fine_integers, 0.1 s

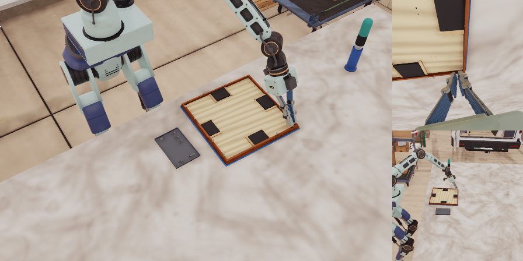R 637 389 50, 46 6 -89, -14 99 0, 6. Base. Camera 1208 -375 1099, -53 34 -78, 56 83 -1
63747,38907,4957,-1873,26524,450,610,0,0,0

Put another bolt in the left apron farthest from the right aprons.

63682,38896,4765,-1876,26522,456,0,0,-13,0
